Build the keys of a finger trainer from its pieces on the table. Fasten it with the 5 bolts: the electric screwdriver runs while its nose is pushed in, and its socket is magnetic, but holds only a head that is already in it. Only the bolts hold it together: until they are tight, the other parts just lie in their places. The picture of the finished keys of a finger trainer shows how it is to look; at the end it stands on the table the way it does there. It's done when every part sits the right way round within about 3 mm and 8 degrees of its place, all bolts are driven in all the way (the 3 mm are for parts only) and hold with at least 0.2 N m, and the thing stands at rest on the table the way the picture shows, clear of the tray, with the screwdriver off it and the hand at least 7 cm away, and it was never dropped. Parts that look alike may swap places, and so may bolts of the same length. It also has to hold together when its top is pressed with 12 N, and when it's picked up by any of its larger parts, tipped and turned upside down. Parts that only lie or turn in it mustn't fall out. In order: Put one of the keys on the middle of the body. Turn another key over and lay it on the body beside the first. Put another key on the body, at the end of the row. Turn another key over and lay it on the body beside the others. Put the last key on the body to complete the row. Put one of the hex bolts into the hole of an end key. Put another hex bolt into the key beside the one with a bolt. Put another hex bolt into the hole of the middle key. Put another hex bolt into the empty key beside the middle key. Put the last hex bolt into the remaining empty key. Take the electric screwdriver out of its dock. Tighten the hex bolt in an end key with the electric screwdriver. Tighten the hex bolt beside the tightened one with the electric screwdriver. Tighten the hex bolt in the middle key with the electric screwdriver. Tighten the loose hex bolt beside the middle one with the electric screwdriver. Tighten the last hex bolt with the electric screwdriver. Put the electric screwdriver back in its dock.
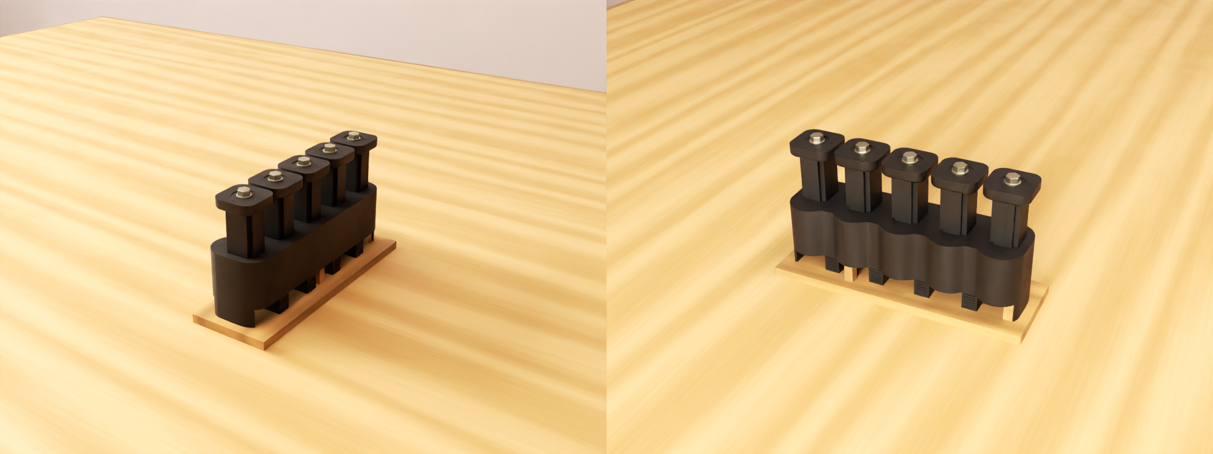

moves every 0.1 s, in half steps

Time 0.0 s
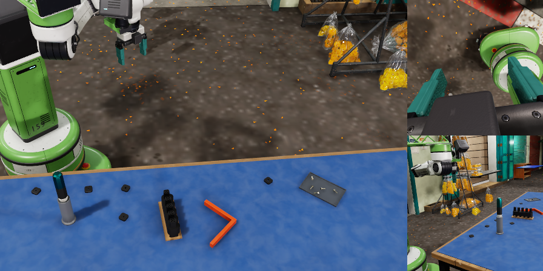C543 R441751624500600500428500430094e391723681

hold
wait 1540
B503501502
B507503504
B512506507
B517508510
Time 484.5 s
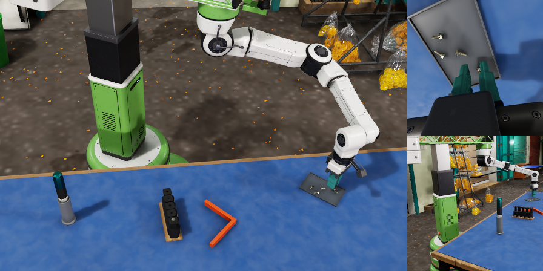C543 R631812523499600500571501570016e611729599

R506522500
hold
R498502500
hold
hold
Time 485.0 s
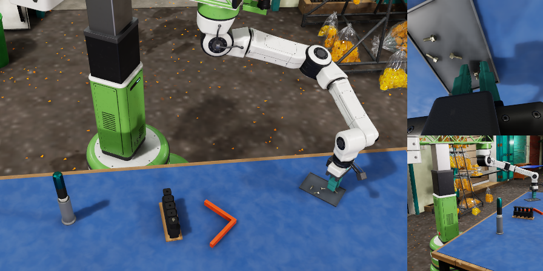C543 R632816523500600500571500570016e611730598

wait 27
R500506500
R500514500
R498516500
R500510500
R500504500500498500500
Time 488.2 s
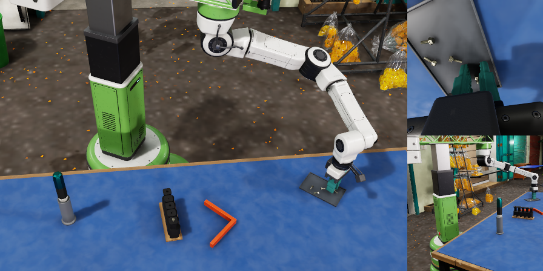C543 R632818523500600500571500570016e610731598

R500502500
hold
R500500500500500500484
hold
hold
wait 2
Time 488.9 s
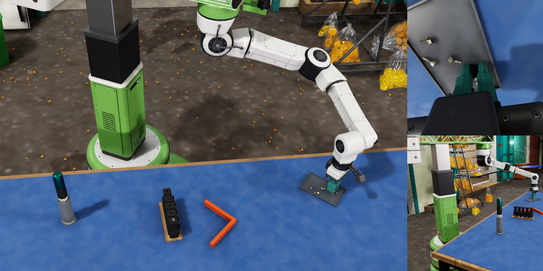C543 R632819523500600500570500571009e610732598

hold
hold
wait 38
R500492500
R500472500
R492452496
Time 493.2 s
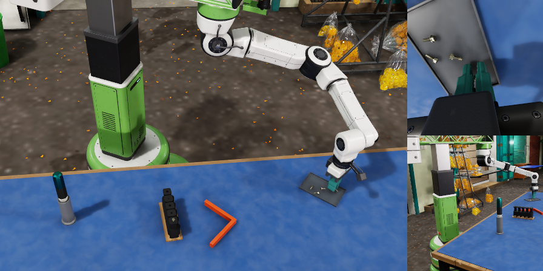C543 R632815523500600500570500571008e610730598

R468438489500496506500
R442440479498490512500e506472502
R419448472496484520500
R403460468497482526500
R395466468499478530500e498512494
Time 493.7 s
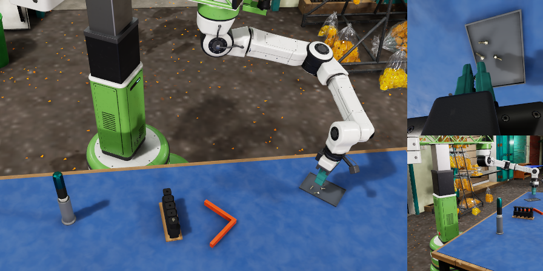C543 R613802517485599497560512579008e611726599

R391470468499476532500
R391474466499476532500
R393476464501478532500e494526484
R395480464503478532500
R395484466503478534500
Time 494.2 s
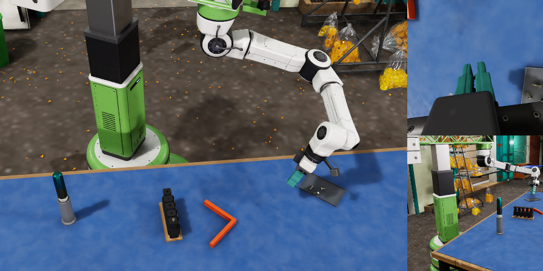C543 R585795508459591492537525590008e610732595

R391486466503480534500e488540482
R389486466505480534500
R389486468507480534500
R389486468507480534500e479544476
R391486466509482534500
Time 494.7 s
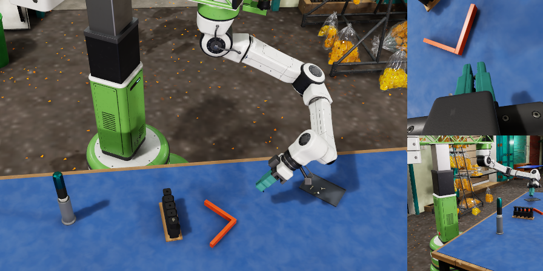C543 R556791499435575486511527596008e606743590

R395486464509484534500
R395484464511484534500e471550469
R393484464511484534500
R391486460513484534500e465550463
R393488458513486536500
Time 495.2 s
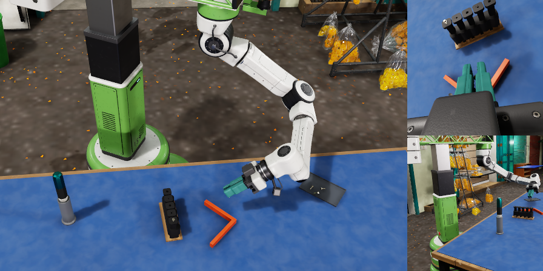C543 R527788489417553483491516598008e598756581

R395490460513488536500e455550461
R399490464513488534500
R399492468515490534500
R401494468513492534500
R405498472513494528500e445544469
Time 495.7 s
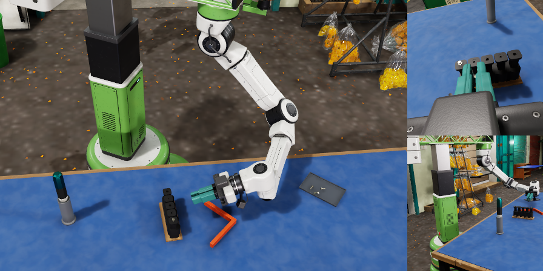C543 R501786480406528481480499598008e584770571

R413500474510494522500
R427502478506496514500
R444506483502498508500
R466512489e480506486
R484518494
